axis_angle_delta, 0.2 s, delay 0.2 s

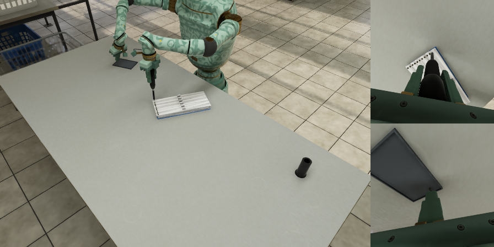R 549 -354 55, 5 -41 -91, 99 11 0, 0. L 628 153 184, 1 0 -100, -96 -27 -1, 34. Base. Camera 1275 1115 965, -48 -53 -70, -73 68 -1

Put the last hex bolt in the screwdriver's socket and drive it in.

right position: -0.3 -3.5 -2.0; rotation: -0.99 -0.10 -0.02 10.2
left position: 0.0 0.0 0.1; gripper: 2.4
base: 0.0 0.0 0.0
